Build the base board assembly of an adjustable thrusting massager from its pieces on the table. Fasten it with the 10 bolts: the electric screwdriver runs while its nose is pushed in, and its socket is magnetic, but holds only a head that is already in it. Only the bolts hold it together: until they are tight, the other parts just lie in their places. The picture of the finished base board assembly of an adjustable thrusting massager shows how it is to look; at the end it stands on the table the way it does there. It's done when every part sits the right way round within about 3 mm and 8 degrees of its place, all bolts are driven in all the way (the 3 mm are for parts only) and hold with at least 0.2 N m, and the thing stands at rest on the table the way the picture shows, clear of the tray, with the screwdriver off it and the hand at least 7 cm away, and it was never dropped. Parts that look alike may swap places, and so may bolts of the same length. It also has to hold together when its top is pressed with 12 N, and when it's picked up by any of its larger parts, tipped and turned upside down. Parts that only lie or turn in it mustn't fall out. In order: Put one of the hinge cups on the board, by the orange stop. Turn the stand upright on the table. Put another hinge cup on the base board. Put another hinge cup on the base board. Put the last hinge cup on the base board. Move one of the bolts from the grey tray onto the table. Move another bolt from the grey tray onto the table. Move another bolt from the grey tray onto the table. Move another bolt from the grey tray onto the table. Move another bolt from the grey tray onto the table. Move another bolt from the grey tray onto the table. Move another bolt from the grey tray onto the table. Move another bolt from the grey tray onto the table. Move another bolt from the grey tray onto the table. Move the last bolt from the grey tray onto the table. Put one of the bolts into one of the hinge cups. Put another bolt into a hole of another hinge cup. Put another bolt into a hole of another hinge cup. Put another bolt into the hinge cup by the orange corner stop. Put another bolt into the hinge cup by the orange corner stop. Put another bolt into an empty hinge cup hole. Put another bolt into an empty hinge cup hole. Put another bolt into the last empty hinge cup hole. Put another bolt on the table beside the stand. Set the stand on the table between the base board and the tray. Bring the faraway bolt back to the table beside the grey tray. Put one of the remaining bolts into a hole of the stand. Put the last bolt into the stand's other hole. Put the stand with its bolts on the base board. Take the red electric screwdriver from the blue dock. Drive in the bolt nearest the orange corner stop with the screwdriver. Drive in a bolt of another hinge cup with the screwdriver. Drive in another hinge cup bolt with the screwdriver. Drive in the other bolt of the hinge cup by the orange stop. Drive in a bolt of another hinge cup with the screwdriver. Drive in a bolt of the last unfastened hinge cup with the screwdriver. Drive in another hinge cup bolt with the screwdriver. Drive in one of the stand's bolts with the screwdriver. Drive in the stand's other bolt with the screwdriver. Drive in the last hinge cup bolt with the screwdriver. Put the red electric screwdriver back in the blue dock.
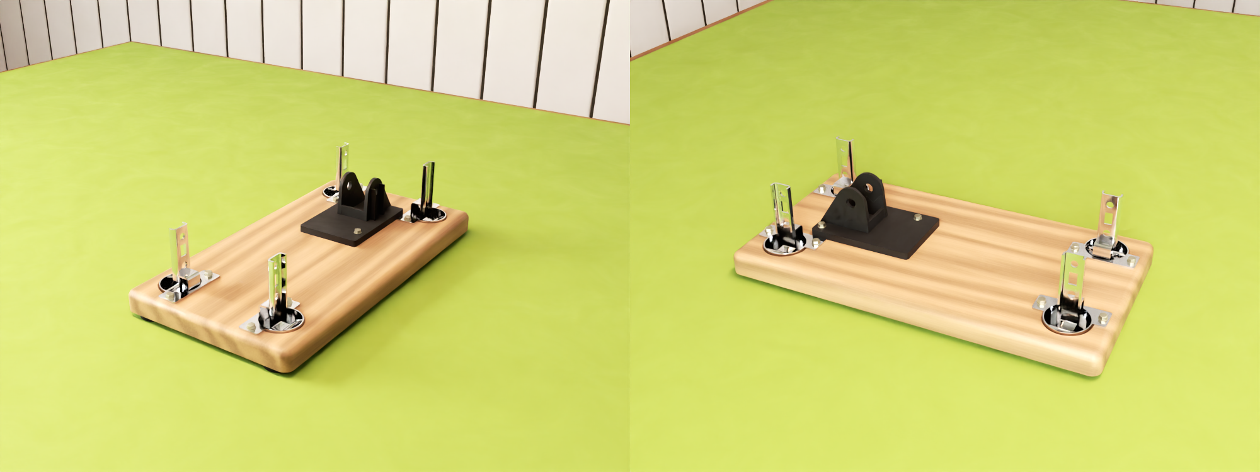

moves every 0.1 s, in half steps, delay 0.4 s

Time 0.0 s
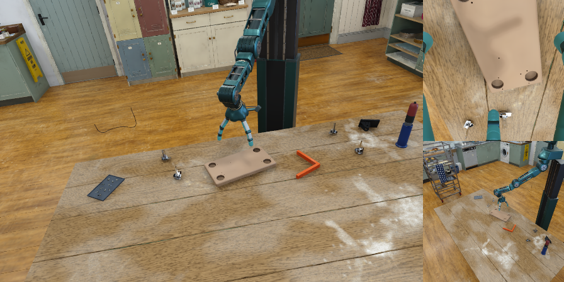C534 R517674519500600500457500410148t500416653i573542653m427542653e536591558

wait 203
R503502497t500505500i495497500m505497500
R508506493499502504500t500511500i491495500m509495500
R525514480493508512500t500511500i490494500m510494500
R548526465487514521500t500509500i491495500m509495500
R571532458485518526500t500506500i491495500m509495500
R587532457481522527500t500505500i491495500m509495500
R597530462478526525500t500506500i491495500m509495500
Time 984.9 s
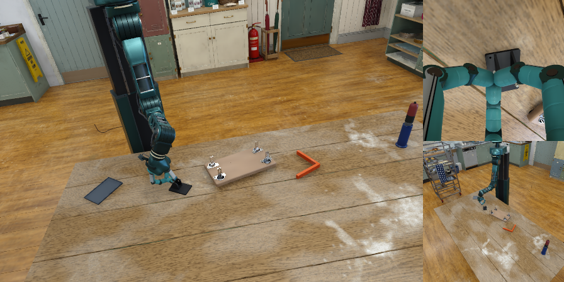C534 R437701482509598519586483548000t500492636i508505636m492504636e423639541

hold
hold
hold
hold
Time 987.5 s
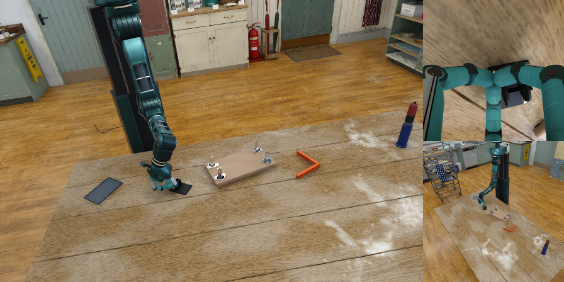C534 R437709483509598519586483548000t500492636i508504636m492504636e422639541

R500502500
hold
R500502500
R500502500
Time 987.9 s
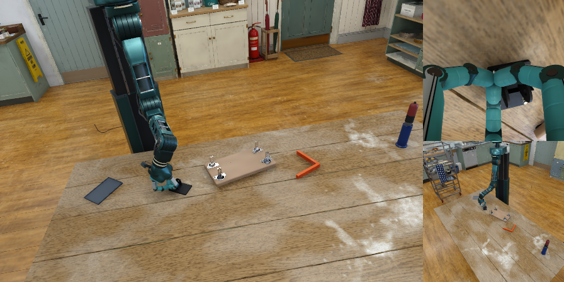C534 R437710483509598519586483548000t500492636i508504636m492504636e423639541

hold
hold
hold
hold
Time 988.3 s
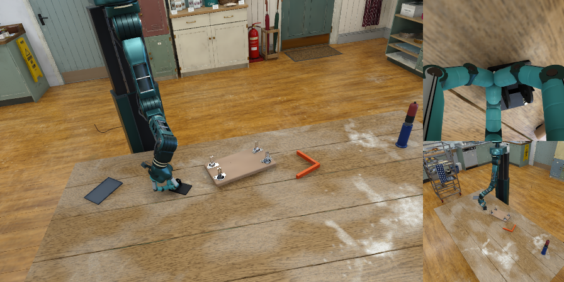C534 R437710483509598519586483548000t500492636i508504636m492504636e423639541

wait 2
R501500502498500501500
R501500502492500502500
R501500502491500505500
R501500502489500505500
hold
R500502500496500501500
hold
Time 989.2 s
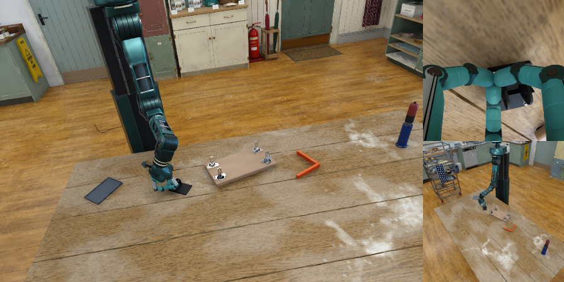C534 R437711483508598516586486548000t500492636i508504636m492504636e422639542

hold
R500500500t500501500i499500500m501500500
Rt500499500i501500500m499500500
hold
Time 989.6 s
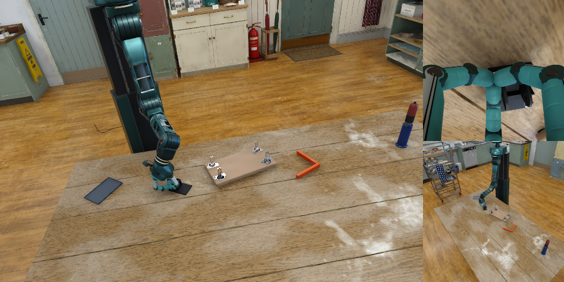C534 R437711483506599511587490549000t500492636i508504636m492504636e422640544

Rt500496500i502501500m498501500
hold
Rt500499500i501500500m499500500
Rt500497500i503502500m497502500
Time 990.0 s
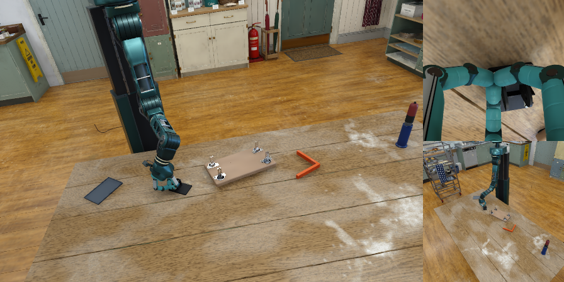C534 R437711483506599511587490549001t500492636i508505636m492505636e422640544

R500498500t500499500i501500500m499501500
R500494500504500499500t500496500i504502500m496502500
R500492500510500497500t500497500
R499490498
R499490498500500500500
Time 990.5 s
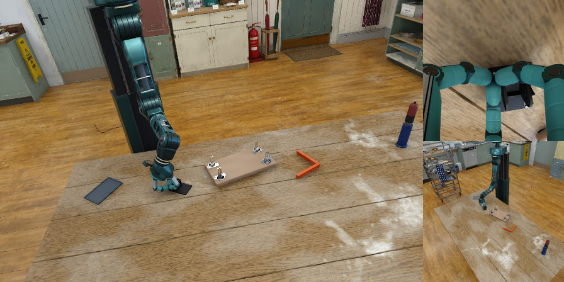C534 R437711483506599511587490549008t500488636i510506636m490506636e422640544

R500490500496500501500
R501488502494500502500
R501492502494500502500
hold
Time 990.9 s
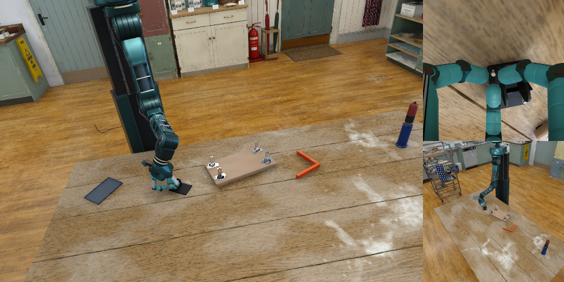C534 R437709483507599515586486548014t500485636i513508636m487508636e422639543

hold
hold
R500498500
hold
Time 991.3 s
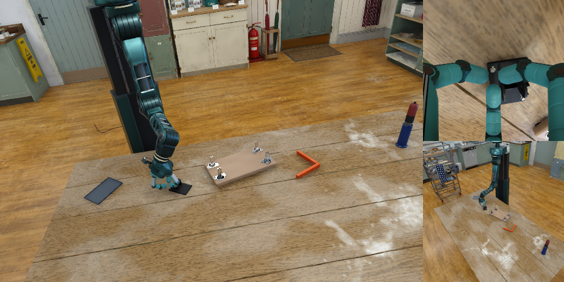C534 R437707483506599511587489549015t500484636i514508636m487508636e422640545

hold
hold
hold
hold
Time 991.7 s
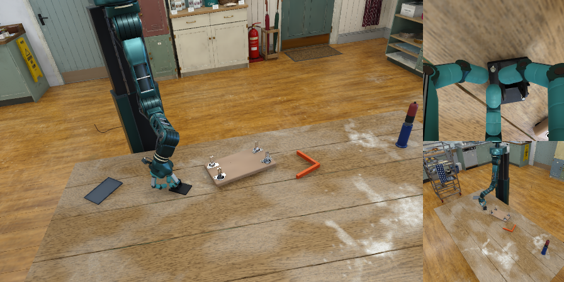C534 R437707483506599511587489549015t500484636i514508636m487508636e422640545

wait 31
R500496500
R500490500
R500480500
R500470500
R500466500
R500468500
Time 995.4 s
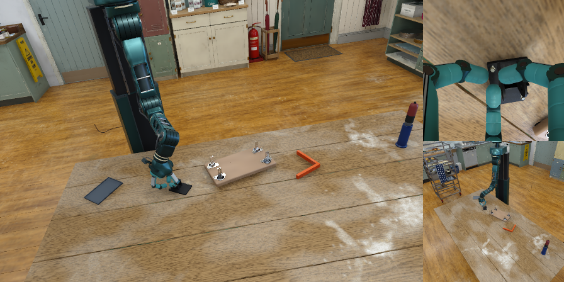C534 R437707483506599511587489549015t500484636i514508636m487508636e422640545

R500476500
R500486500
R499494498
hold
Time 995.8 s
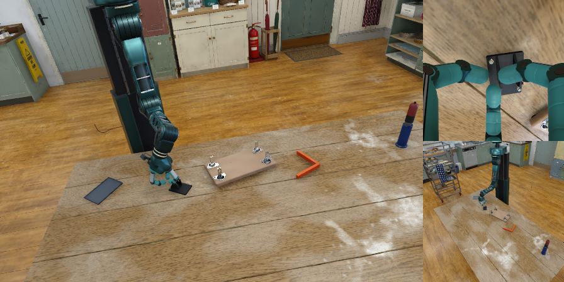C534 R437701483506599511587489549015t500484636i514508636m487508636e422640545

hold
hold
hold
hold
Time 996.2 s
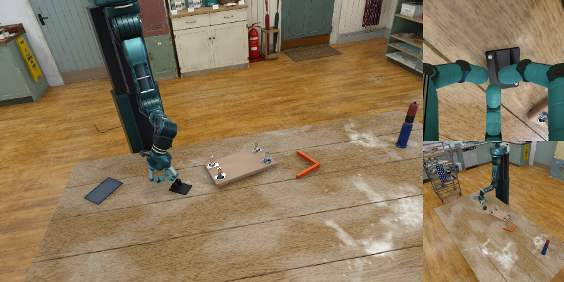C534 R437697483506599511587489549015t500484636i514508636m487508636e422640545

Rt500498502i502501502m498501502
Rt500486511i512507511m488507511
Rt500467517i534520519m466520519
Rt500445515i550529515m450529515
Rt500451506i547527505m453527505
Rt500468499i529517497
Rt500484497
hold
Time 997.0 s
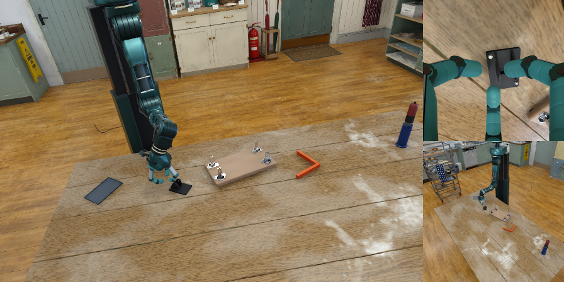C534 R437697483506599511587489549044t500470648i526515648m474515648e422640545

Rt500496499
hold
Rt500503500i498499500m501499500
Rt500511500i493496500m506497500
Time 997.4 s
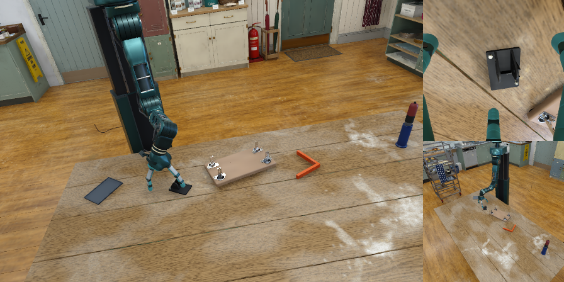C534 R437697483506599511587489549147t500420654i572541653m428541653e422640545

R502498501t500512500i489494500m510494500
R507498502499498502500t500510500i490494500
R511498501497498503500t500506500i490494500m508495499
R513498502496498501500t500505500i490494500m508495500
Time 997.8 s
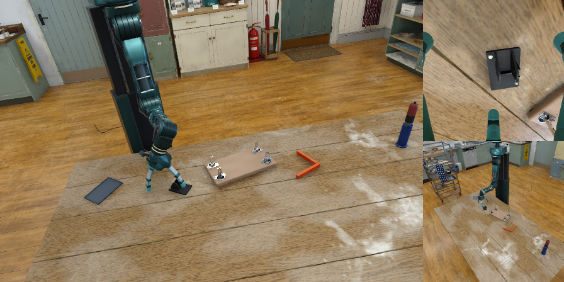C534 R437697483506599511587489549148t500418653i571541653m428541653e422640545

R516496504496496501500t500505500i490494500m509495500
R518496505494496502500t500506500i490494500m510494500
R518496505494496502500t500507500i490494500m509495500
R518496503494496502500t500508500i490494500m509495500
